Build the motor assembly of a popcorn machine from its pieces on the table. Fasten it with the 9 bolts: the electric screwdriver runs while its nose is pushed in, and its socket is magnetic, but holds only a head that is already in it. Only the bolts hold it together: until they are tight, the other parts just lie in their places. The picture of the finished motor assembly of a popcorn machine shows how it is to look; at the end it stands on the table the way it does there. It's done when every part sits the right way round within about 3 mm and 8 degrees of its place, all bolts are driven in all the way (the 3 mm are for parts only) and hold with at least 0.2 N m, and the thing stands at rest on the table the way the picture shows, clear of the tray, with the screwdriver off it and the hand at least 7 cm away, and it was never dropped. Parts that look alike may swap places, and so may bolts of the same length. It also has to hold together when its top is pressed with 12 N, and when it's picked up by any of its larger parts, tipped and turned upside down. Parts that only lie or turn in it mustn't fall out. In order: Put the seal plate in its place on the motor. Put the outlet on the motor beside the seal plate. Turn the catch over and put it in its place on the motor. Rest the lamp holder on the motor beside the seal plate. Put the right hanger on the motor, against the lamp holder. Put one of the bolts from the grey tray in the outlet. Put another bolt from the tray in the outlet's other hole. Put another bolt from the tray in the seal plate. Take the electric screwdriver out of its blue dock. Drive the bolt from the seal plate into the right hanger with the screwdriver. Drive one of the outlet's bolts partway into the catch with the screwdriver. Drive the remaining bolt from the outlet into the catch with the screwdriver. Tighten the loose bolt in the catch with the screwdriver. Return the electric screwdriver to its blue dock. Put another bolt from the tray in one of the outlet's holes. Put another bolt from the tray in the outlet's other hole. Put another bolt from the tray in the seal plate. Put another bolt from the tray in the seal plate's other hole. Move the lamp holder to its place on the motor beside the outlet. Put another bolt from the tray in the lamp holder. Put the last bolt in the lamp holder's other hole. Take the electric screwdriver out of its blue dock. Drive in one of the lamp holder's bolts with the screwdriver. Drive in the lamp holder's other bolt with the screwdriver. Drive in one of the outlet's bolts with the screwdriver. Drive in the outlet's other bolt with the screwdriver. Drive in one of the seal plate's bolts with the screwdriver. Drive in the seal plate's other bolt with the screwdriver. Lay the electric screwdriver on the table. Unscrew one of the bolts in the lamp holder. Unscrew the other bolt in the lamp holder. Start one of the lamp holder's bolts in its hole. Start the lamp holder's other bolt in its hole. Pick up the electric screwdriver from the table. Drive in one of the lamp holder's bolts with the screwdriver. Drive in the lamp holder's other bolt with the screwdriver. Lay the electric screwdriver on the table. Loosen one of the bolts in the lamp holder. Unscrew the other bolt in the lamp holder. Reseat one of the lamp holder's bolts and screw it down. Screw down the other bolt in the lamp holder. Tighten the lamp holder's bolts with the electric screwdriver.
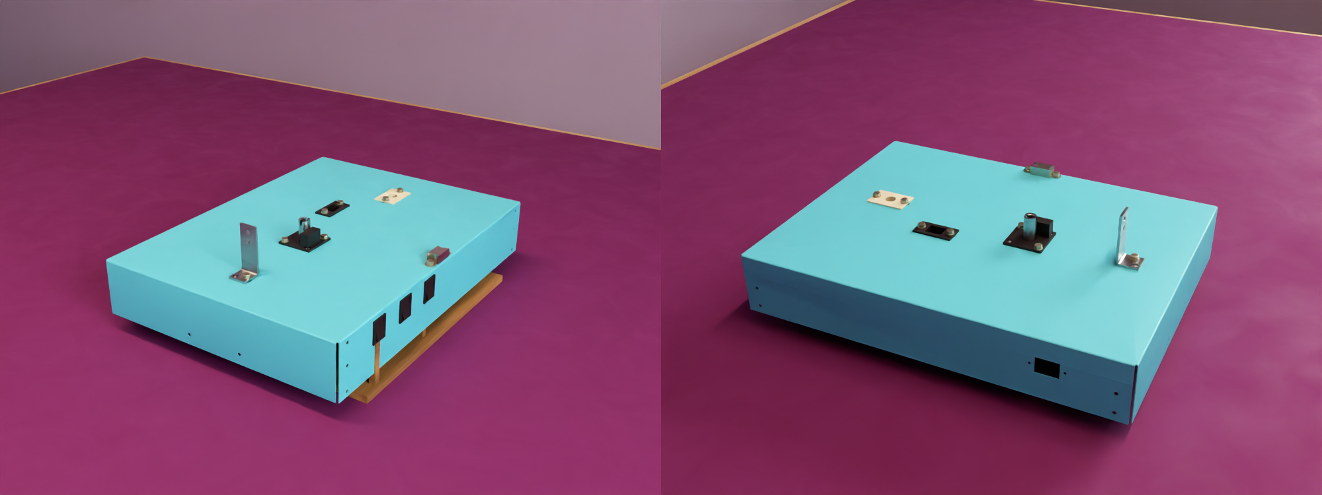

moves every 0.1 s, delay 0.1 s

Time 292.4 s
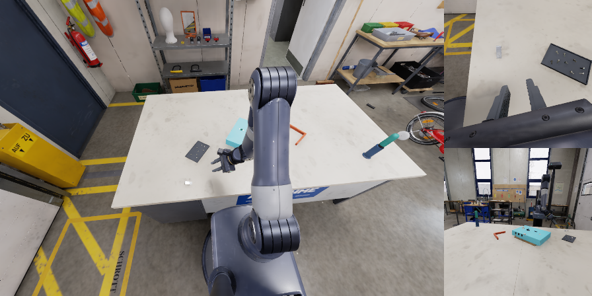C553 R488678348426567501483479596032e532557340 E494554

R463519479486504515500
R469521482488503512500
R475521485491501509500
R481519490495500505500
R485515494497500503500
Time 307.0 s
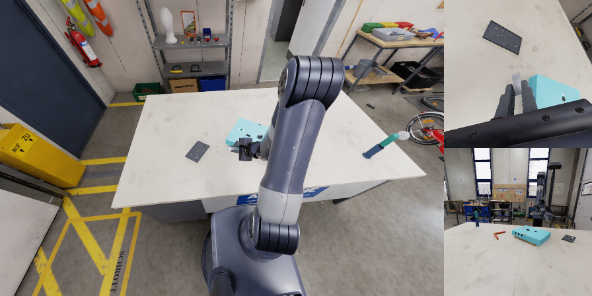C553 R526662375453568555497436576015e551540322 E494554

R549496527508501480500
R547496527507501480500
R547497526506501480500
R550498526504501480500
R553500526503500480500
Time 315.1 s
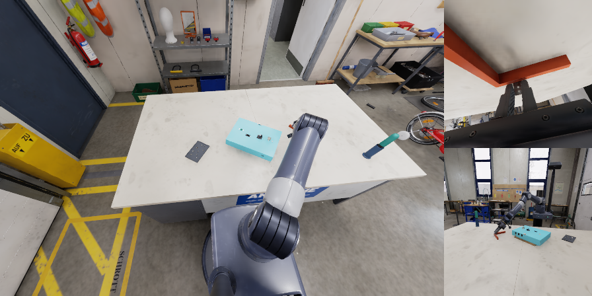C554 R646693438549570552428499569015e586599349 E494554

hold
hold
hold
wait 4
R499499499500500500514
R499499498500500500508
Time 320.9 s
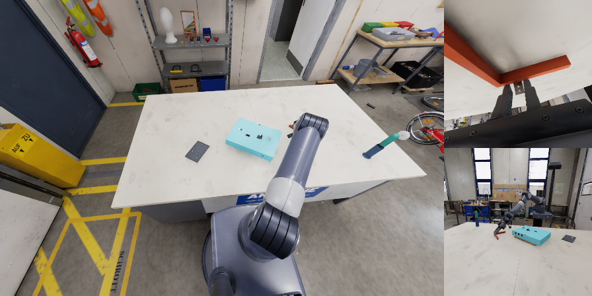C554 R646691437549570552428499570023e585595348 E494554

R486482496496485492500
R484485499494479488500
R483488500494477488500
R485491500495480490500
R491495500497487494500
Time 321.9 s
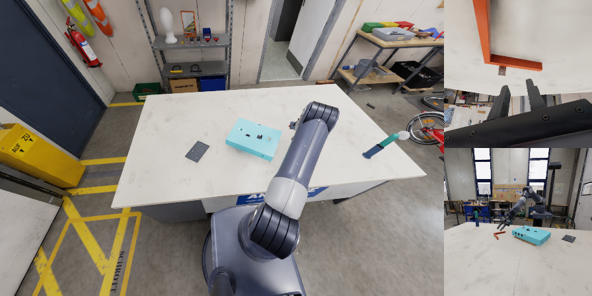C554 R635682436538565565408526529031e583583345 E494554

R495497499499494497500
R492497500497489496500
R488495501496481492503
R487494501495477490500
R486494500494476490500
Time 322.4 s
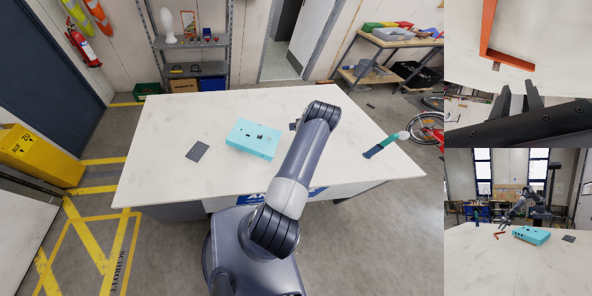C554 R630680437529565570407538503031e584581344 E494554

R486495499494476490500
R486495499494475490500
R486495499494475490500
R486495499494476490500
R486496499494476489500
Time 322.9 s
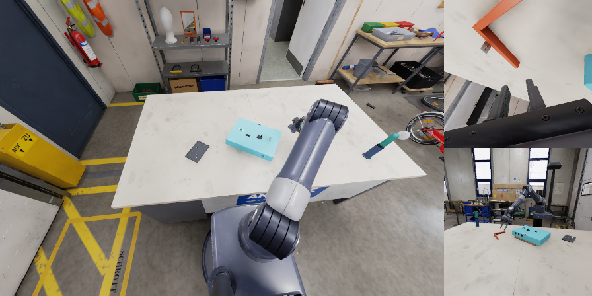C554 R623678437509569572426552458031e586578342 E494554

R486497499494476489500
R486497498493476489500
R486496498493476488500
R487496498492477488500
R487496498492478488500
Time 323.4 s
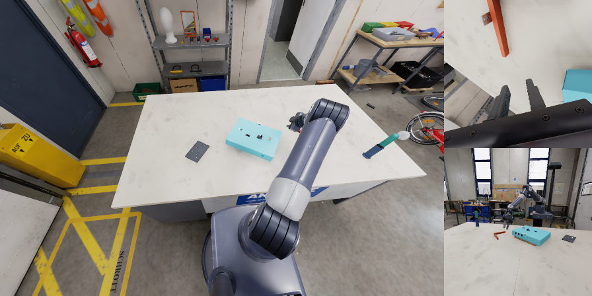C554 R615677436494578563466557426031e585578342 E494554

R487497498491478488500
R487497498491478487500
R488497498490479487500
R488497498489479487500
R489497497489480486500
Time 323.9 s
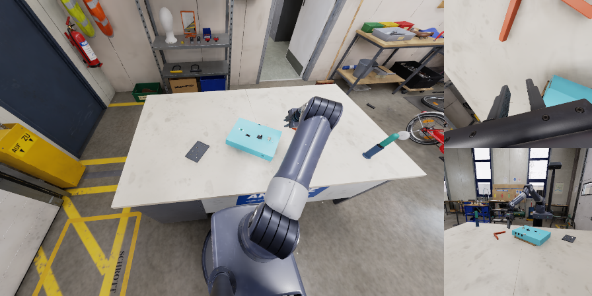C554 R609675435491588547509547412031e581578344 E494554

R489496497489481486500
R489495497488481485500
R488496497487481485500
R488495498488482485500
R489494498488484485500
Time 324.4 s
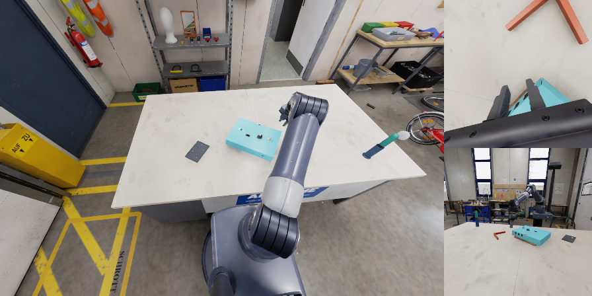C554 R603674434506597522556515418031e571579349 E494554

R493494498491489490500
R497497498496495496500
hold
hold
hold
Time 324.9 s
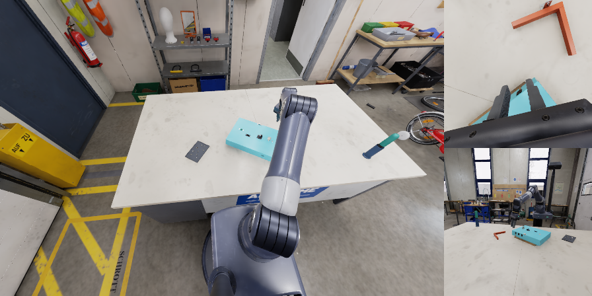C554 R600672433516598514567500426031e568580351 E494554

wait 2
B500499500
B500492500
B500480500
B500466500
B500454499
B499447499
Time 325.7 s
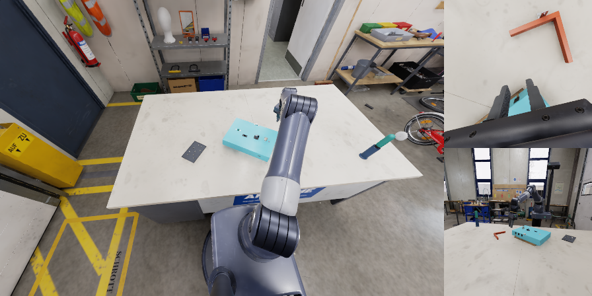C554 R599672432516598514566500425031e568580350 E494554

B499443499
B500442499
B500445499
B500453500
B500464500
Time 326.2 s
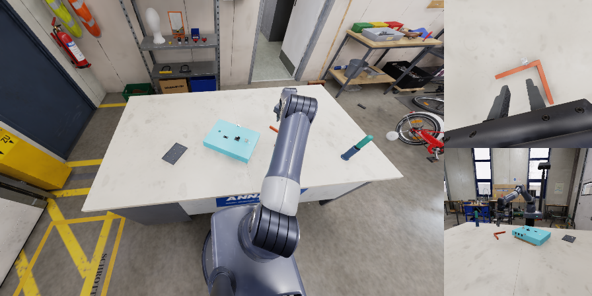C554 R599672430516598513565500424031e566580348 E494554

B500476500
B500490500
hold
hold
hold
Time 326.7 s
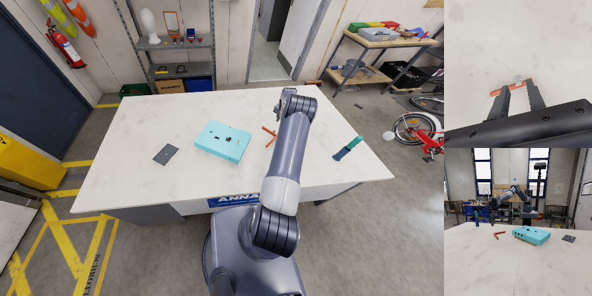C555 R592675425516598514566500425031e558583343 E494554

hold
hold
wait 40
R498502498
R493509496500499500500
R489516495500498500500
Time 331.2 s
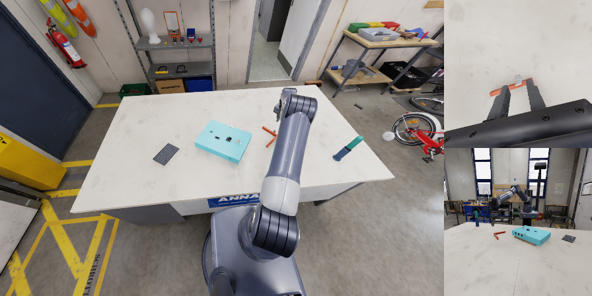C554 R591674426516598514566500425031e558582345 E494554

R489521495500497500500
R492521497
R497518499
R501512500501500500500
hold
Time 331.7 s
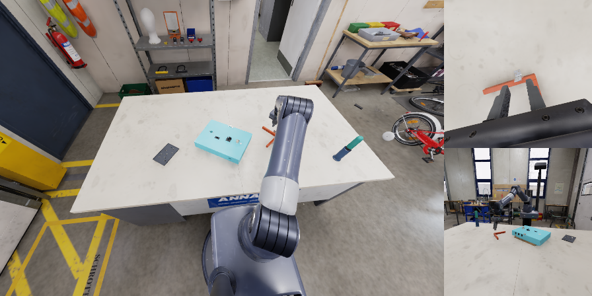C554 R587685425515598514569499427031e556585346 E494554

R500500499
hold
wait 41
R500501500
R500503500
R499504500
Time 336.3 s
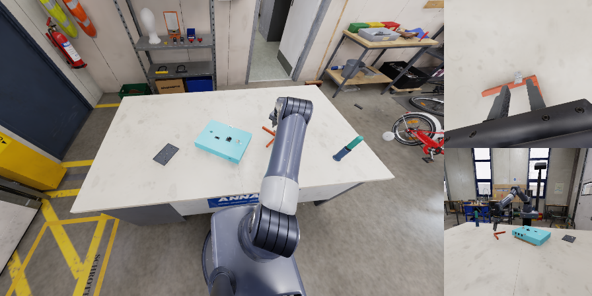C554 R587686425515598515569500427031e557586346 E494554

R499504499
R500504499
R501503500
R501503501
R500504500
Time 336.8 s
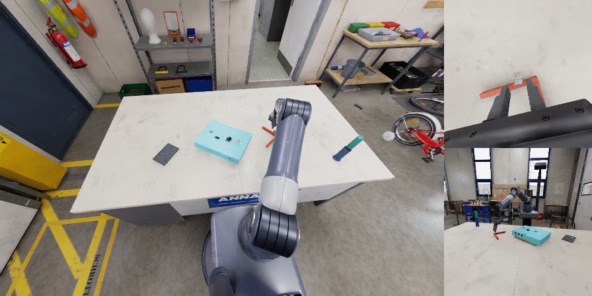C554 R587689426515598515569500427031e557588347 E494554

R499504499
R500504500
R500504500
R500503500
R500503500
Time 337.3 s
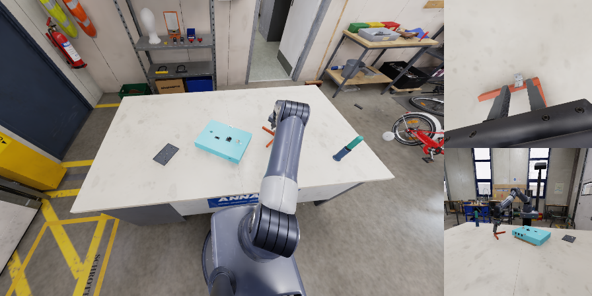C554 R587692426515598515569500427031e557590348 E494554

R501504500
R501504499
R501503499
R501503500
R501503500
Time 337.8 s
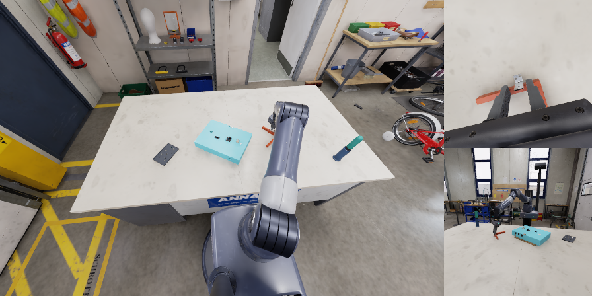C554 R587694426515598515569500427031e557592348 E494554

hold
R500500499
hold
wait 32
R500499499500500500494
hold
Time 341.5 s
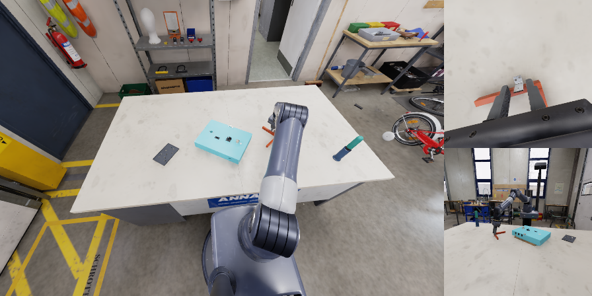C554 R588695426515598515569500427030e557593349 E494554

R500499500500500500494
hold
R500499499500500500494
hold
R500499499500500500495
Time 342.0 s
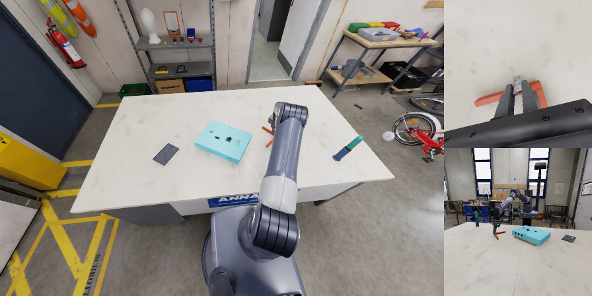C554 R588695426515598514569500427015e557593349 E494554

hold
R499499499500500500495
R499499499500500500504
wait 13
R499495499
R498486498
R495475497500503500500
R491467494501507500500
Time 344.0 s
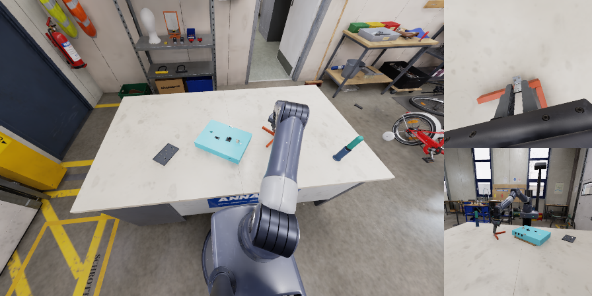C554 R587691426515598514568500427015e557591348 E494554

R484466489500511500500
R476466483500516501500
R468469479500520501500
R463475477499522501500
R460481475499524501500
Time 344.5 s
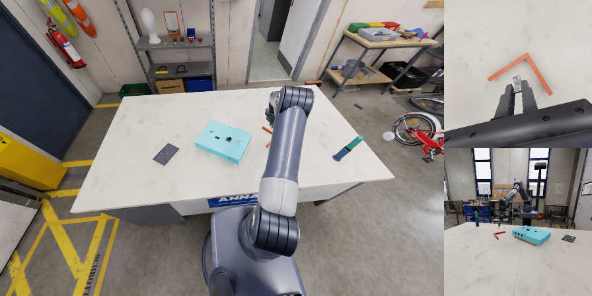C554 R572673417518598509541501409015e547570341 E494554

R459485472499526501500
R458490471499526501500
R455494474500526501500
R456497476500525502500
R458500474500525502500
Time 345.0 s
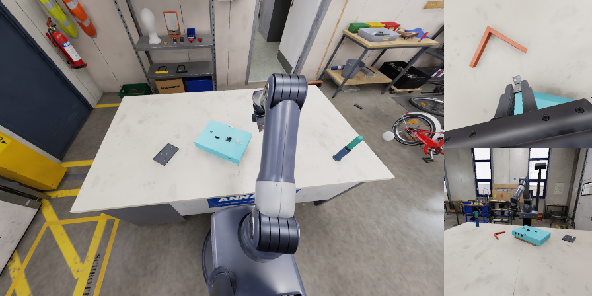C554 R549668403519598499493501400015e535559335 E494554

R460503475500523501500
R462506478499519501500
R466507482499516501500
R472508487500512501500
R478510492500508501500
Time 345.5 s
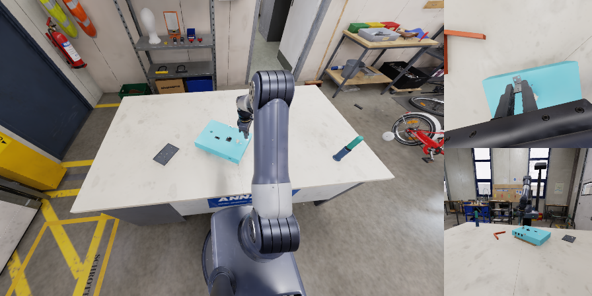C554 R531671392517598493461500408015e527557333 E494554

R484511498500504501500
R491508501
R497504501
R500500500
hold
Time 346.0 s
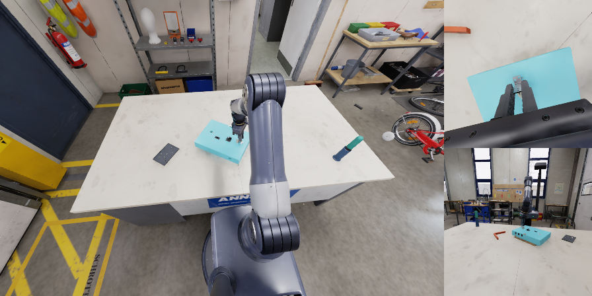C554 R525675392516598492457500410015e523559335 E494554

hold
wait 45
R500501500499501501500
R499502500498502502500
R498502499499501503500
R498502498501500503500
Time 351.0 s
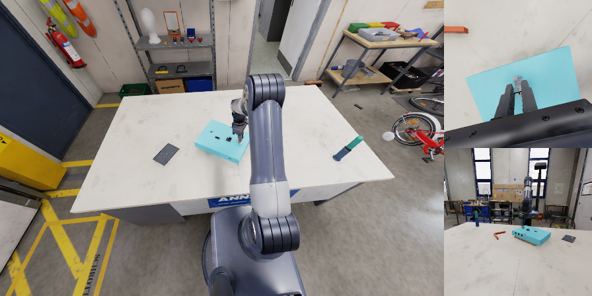C554 R524676392514599490455497411015e523560336 E494554

R499502497502500503500
R499502498501500503500
R499502499
hold
R499501499
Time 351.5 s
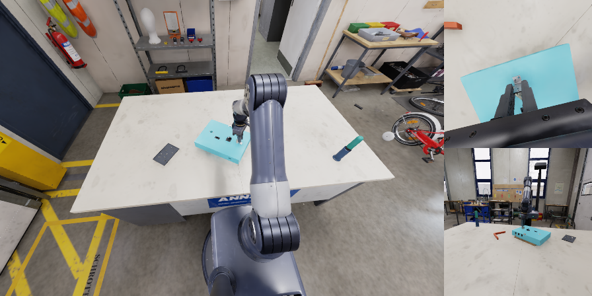C554 R524677391510599491455496411015e524560336 E494554

R500501499
R500501500500500499500
R500501500499500497500
R500501499498500496500
R500501499
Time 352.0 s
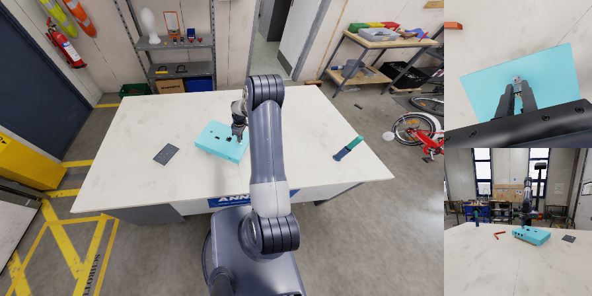C554 R523678392513599490455497411015e523561336 E494554

R500501499500500499500
R500502499
hold
R500499499
hold
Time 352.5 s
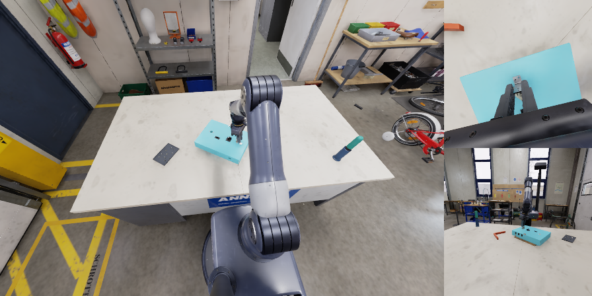C554 R523678392515598490455497411015e522562337 E494554

hold
R501499499
hold
hold
hold
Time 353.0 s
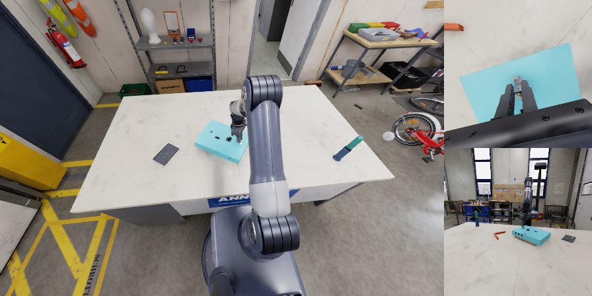C554 R523678391514598490455497411015e522561337 E494554

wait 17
R500498499
R501497499503500503500
R502498498506500507500
R502499497506500507500
hold
R500500499500500500500
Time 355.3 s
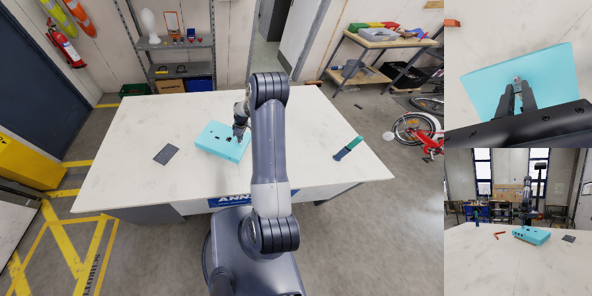C554 R523678391506600497455500411015e525558334 E494554

R501501500499500498500
R500501500499500497500
R499500500498500497500
R500500500499500498500
R500500500500500499500
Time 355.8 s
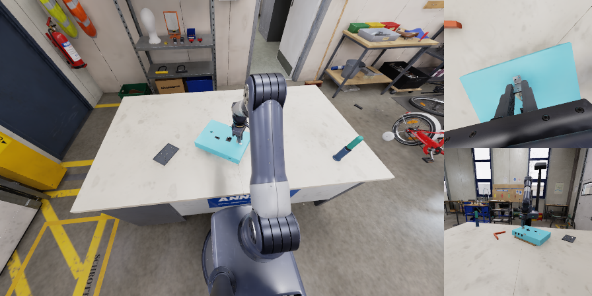C554 R523678391511599494455499411015e524559335 E494554

hold
R500501499
hold
R501502499
R501502500
hold
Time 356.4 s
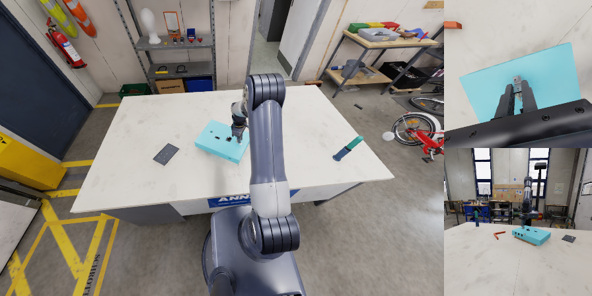C554 R523679391511599494455499411015e523560336 E494554

R501499500
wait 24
R501500499
hold
hold
hold
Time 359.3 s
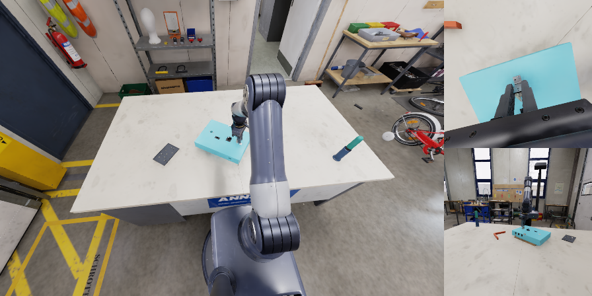C554 R523679391511599494455500411015e523560336 E494554

hold
hold
hold
hold
R501500499500500500515
R501500499500500500511
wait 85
R500499499
hold
hold
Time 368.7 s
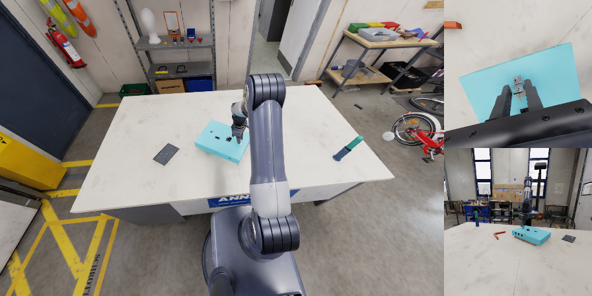C554 R523679391511599494455500411026e523560335 E494554

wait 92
R500497499
R500488499
R499480498500499499500
R492475495501496496500
R483476490502491492503
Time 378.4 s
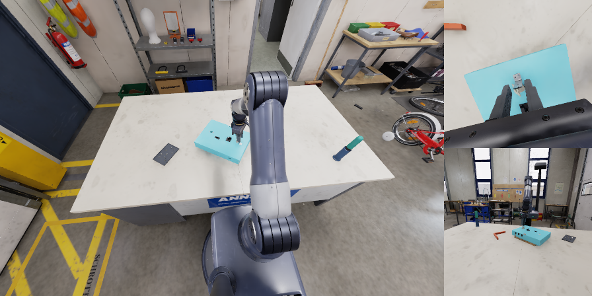C554 R522671390514599495458501409026e522555332 E494554

R474481484502485488500
R468486481502482484494
R467489481503481483500
R468492481503480483500
R470495483503480483500
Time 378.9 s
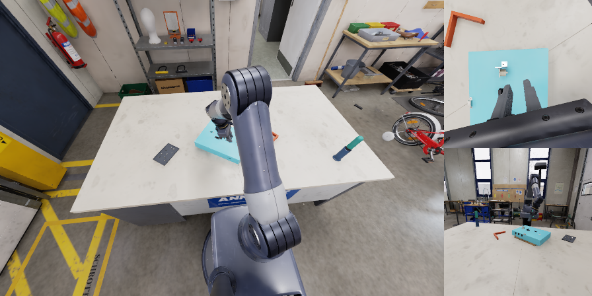C554 R505664381541591509492513401022e506550321 E494554

R471498485503481483500
R473501485503481483500
R473504485503480483500
R474508484503480483503
R474512484503480483500
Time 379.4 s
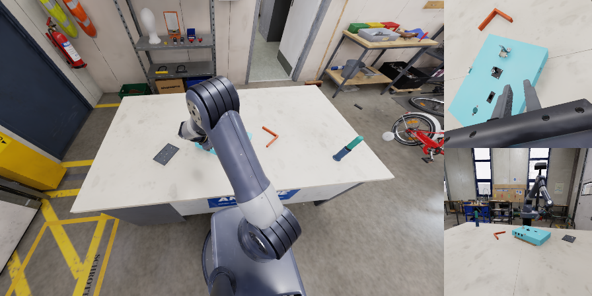C554 R490665373560572534534515407025e487554315 E494554

R474517484503480483496
R475521486503481484500
R478525488502483485500
R481527490502486488500
R487527493502489491500
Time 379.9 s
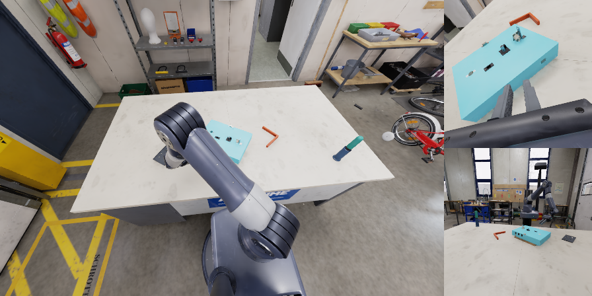C554 R476678366563552558566504425021e468570311 E494554

R493525495501492494500
R496521497501495496500
R497515498500497498500
R499508499500498499500
hold
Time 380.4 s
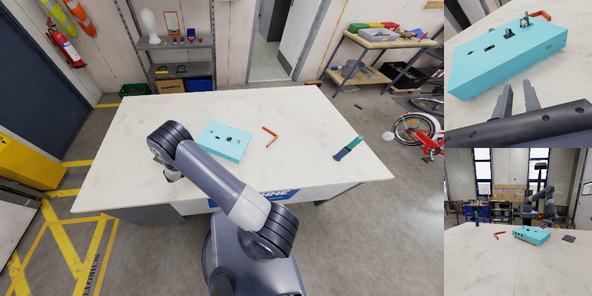C554 R474688365561546565573500432021e462581310 E494554

hold
hold
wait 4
B500506500
B500518500
R499500499 B500531500
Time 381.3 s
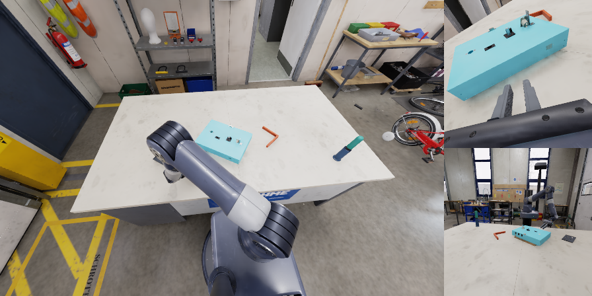C554 R472687364560546565573500432021e458581310 E494554

B500541500
B500549500
B500556499
B500562499
B500563500
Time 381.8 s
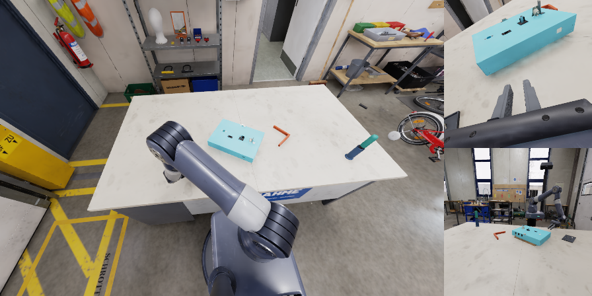C554 R473687365562546564572500431021e457581311 E494554

B500562500
B500560500
B499553500
R502499500 B499545500
B500536499
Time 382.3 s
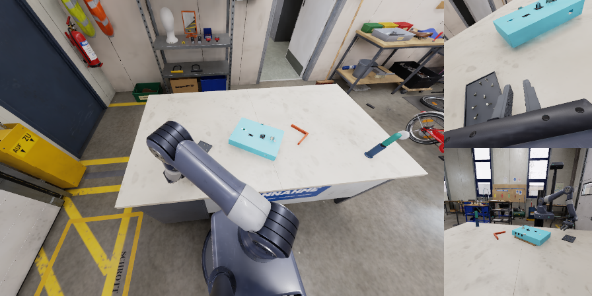C554 R472687365562546564572500431021e457580311 E494554

B501523500
B500512500
hold
hold
hold
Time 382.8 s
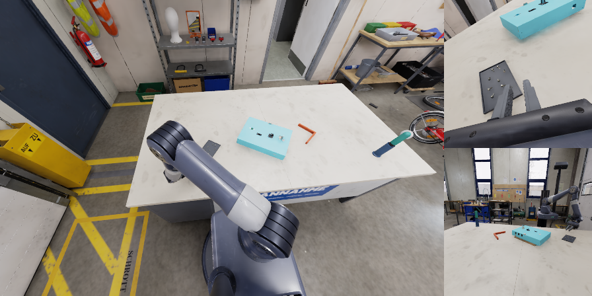C555 R481687364561546565573500432021e469581310 E494554

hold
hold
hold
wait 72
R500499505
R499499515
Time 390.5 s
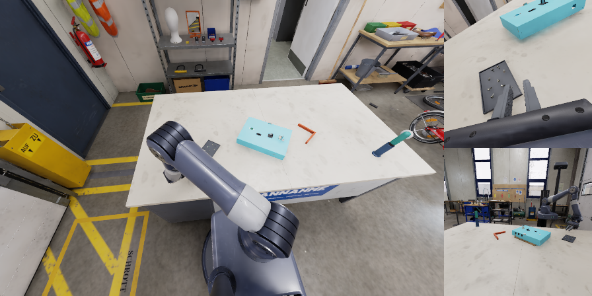C554 R479687366561546564572500431021e466581312 E494554

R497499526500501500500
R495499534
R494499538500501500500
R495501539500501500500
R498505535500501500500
